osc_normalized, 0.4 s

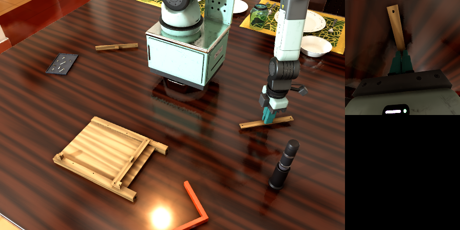R 98 381 35, 0 0 -100, 76 65 0, 7. Camera 919 451 813, -61 -34 -71, -49 87 0

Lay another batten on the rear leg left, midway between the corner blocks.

[0.279, -0.304, 0.209, 0.004, 0.004, 0.133, 1.00]
